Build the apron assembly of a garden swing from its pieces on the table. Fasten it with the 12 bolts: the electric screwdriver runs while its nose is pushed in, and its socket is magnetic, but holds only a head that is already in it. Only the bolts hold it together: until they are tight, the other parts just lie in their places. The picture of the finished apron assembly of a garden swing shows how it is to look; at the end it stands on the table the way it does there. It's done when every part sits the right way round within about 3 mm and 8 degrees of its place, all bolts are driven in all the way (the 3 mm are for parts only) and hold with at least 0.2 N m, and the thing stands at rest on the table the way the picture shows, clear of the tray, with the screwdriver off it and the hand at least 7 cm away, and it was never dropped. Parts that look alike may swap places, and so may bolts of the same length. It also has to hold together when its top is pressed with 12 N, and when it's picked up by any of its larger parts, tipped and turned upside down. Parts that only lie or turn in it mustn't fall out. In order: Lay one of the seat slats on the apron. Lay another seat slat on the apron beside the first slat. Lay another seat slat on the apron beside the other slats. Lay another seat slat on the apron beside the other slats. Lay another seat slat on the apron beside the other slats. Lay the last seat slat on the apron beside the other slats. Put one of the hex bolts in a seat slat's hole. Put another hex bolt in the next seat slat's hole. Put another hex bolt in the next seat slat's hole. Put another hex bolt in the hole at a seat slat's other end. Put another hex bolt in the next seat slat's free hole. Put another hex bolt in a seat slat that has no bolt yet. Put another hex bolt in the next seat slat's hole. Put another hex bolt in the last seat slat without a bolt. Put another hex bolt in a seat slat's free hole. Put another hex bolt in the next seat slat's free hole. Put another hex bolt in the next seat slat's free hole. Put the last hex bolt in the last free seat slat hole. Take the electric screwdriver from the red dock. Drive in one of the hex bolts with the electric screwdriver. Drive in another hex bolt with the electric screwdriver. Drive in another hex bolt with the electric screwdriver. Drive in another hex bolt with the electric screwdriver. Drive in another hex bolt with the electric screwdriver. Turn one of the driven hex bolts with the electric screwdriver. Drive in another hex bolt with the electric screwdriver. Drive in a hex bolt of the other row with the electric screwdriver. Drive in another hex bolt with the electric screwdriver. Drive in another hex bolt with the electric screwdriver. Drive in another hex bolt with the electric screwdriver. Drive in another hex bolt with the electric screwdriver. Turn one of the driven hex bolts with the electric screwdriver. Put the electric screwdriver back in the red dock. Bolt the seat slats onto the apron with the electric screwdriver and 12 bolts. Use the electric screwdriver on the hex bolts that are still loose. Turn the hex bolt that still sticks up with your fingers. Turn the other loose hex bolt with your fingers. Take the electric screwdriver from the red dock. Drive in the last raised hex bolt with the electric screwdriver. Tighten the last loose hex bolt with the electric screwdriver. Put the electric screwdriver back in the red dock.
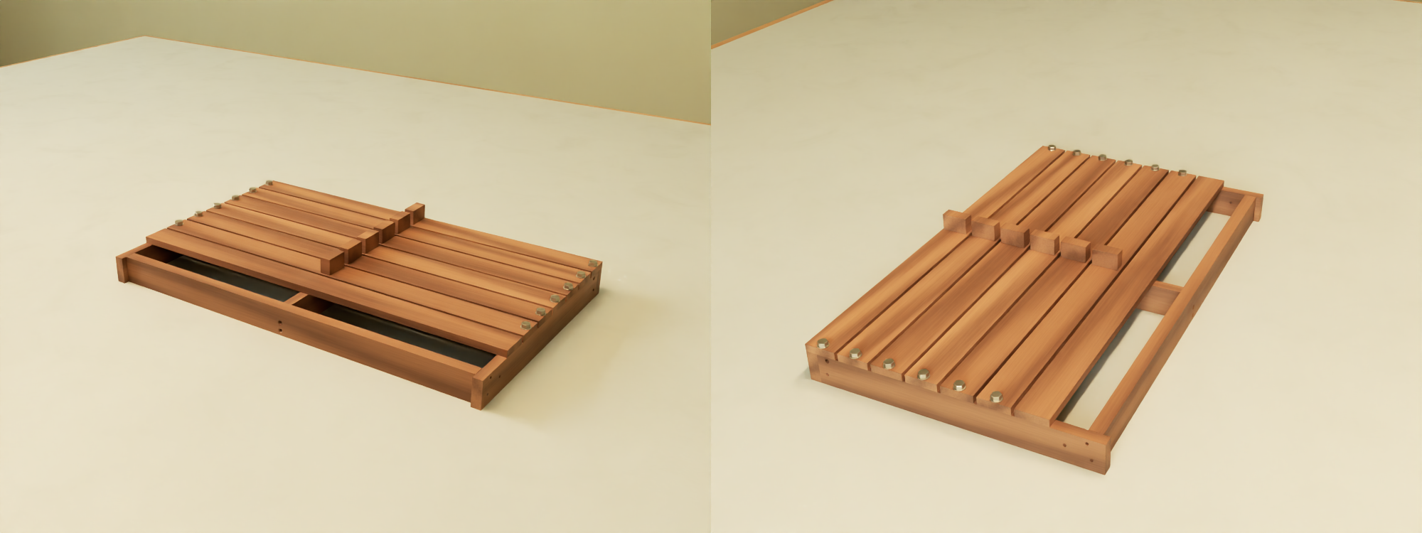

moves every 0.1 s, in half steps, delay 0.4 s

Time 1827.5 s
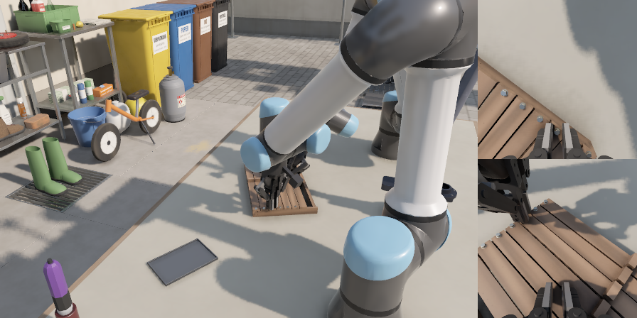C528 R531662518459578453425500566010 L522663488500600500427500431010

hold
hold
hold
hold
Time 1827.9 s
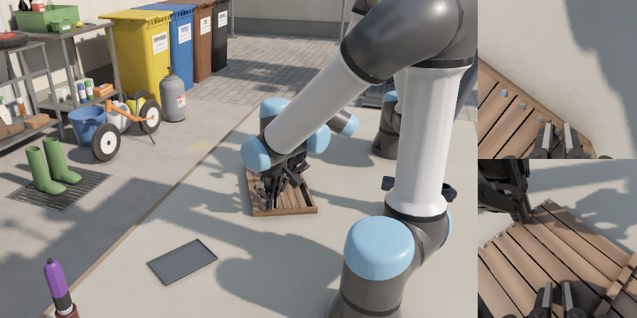C528 R531662518459578453425500566010 L522663488500600500427500431010

hold
hold
hold
hold
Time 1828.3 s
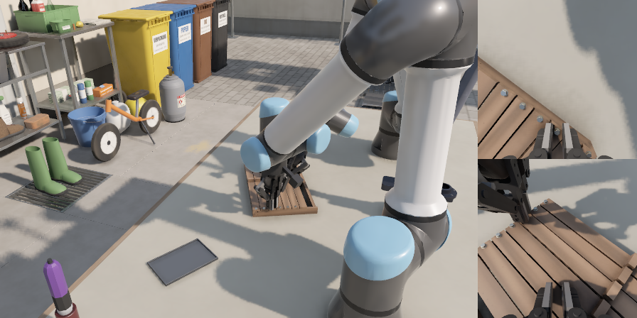C528 R531662518459578453425500566010 L522663488500600500427500431010

hold
hold
hold
hold
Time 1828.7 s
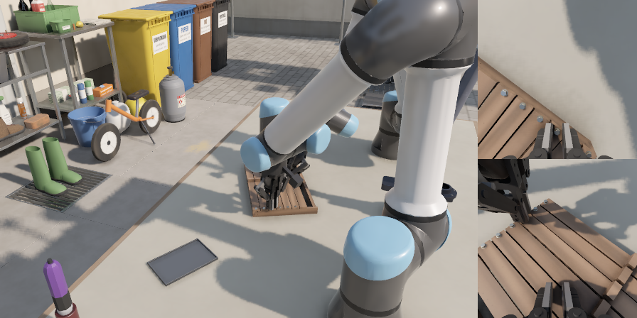C528 R531662518459578453425500566010 L522663488500600500427500431010

hold
hold
hold
hold
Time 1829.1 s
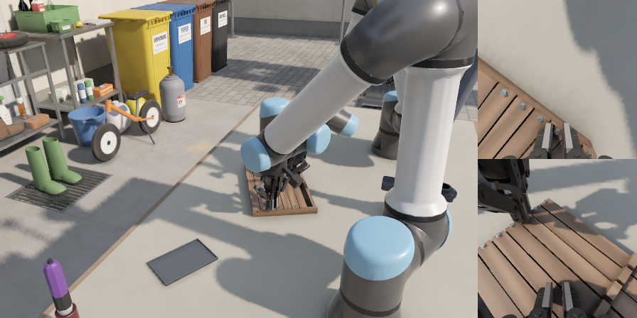C528 R531662518459578453425500566010 L522663488500600500427500431010

hold
hold
hold
hold
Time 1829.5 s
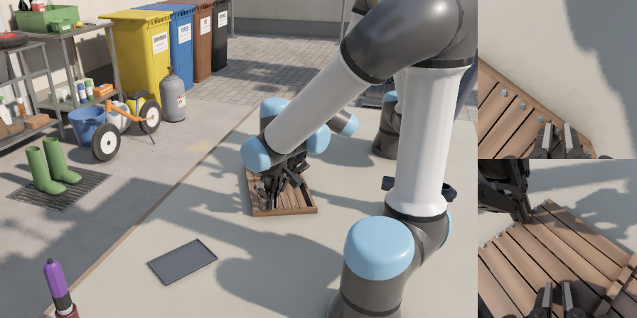C528 R531662518459578453425500566010 L522663488500600500427500431010

hold
hold
hold
hold
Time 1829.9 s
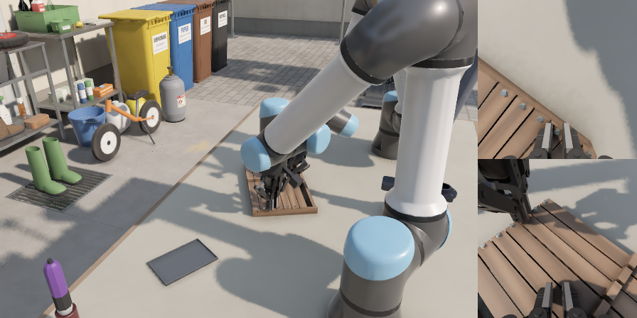C528 R531662518459578453425500566010 L522663488500600500427500431010

hold
hold
hold
hold
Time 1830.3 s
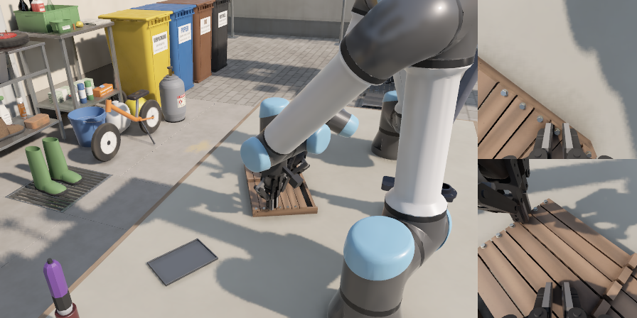C528 R531662518459578453425500566010 L522663488500600500427500431010

hold
hold
hold
hold
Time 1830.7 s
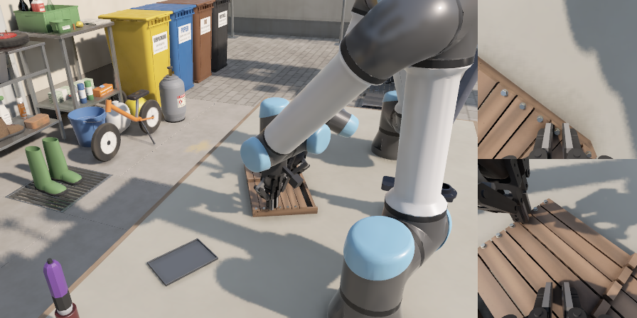C528 R531662518459578453425500566010 L522663488500600500427500431010

hold
hold
hold
hold
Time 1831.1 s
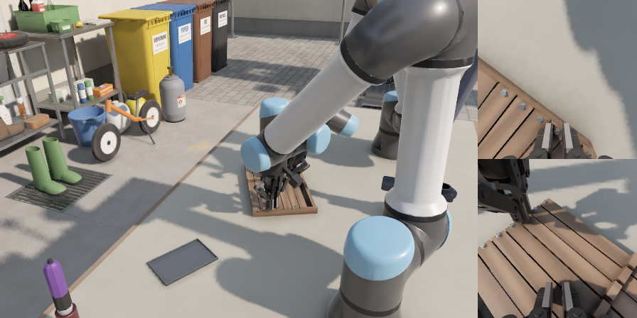C528 R531662518459578453425500566010 L522663488500600500427500431010

hold
hold
hold
hold
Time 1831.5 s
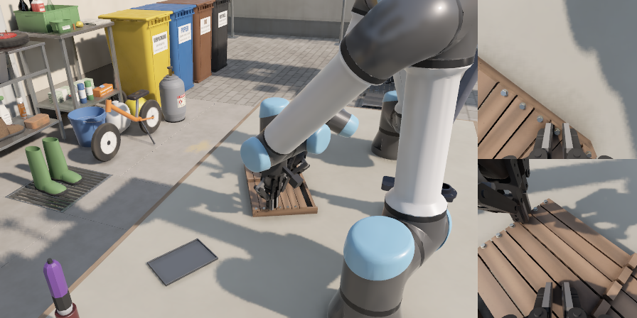C528 R531662518459578453425500566010 L522663488500600500427500431010

hold
hold
hold
hold
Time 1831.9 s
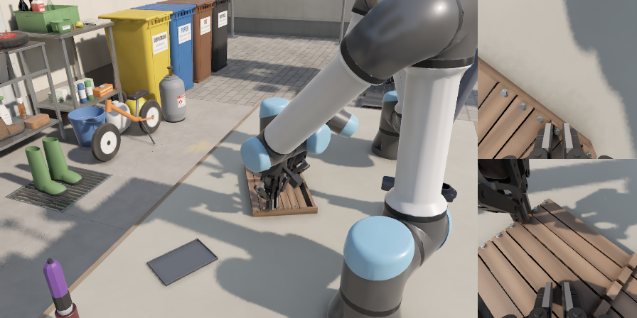C528 R531662518459578453425500566010 L522663488500600500427500431010

hold
hold
hold
hold
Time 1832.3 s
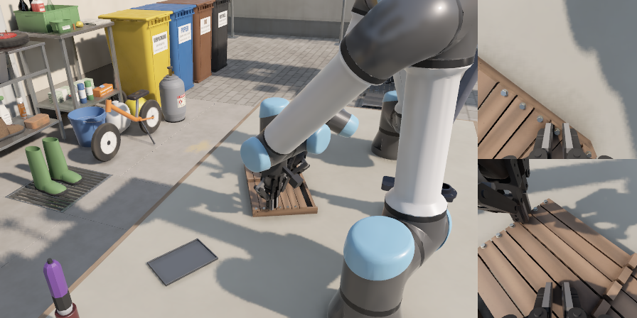C528 R531662518459578453425500566010 L522663488500600500427500431010

hold
hold
hold
hold
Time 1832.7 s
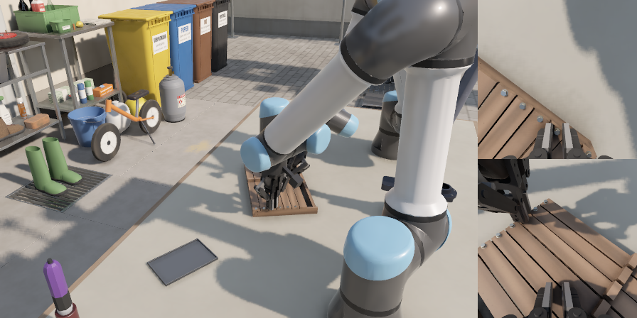C528 R531662518459578453425500566010 L522663488500600500427500431010

hold
hold
hold
hold
